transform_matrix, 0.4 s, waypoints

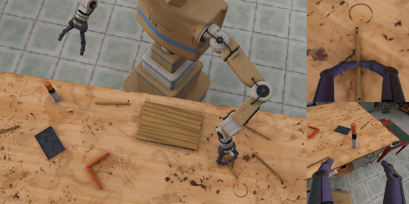R 458 -294 229, 74 7 -67, 9 -100 -1, 123, tips 0 -71 147, 0 69 148. L 349 652 1, 19 45 -87, 92 -39 0, 4, tips 0 11 129, 0 -10 129. Base. Camera 892 573 1742, -29 -22 -93, -65 76 2
right matrix: 0.672 0.085 0.735 0.458 0.050 -0.996 0.070 -0.294 0.739 -0.010 -0.674 0.229; gripper: 0.123; thumb: 0.000 -0.071 0.147; index: 0.000 0.069 0.148
left matrix: 0.341 0.920 0.195 0.349 0.800 -0.393 0.454 0.652 0.494 0.001 -0.870 0.001; gripper: 0.004; thumb: 0.000 0.011 0.129; index: 0.000 -0.010 0.129
base: 0.000 0.000 0.000

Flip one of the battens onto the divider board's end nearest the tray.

right matrix: 0.700 0.108 0.706 0.456 -0.031 -0.983 0.180 -0.269 0.714 -0.148 -0.685 0.219; gripper: 0.045; thumb: 0.000 -0.037 0.150; index: 0.000 0.020 0.148
left matrix: 0.330 0.921 0.207 0.348 0.801 -0.389 0.455 0.645 0.499 0.015 -0.866 0.026; gripper: 0.000; thumb: 0.000 0.008 0.128; index: 0.000 -0.005 0.127
base: 0.000 0.000 0.001
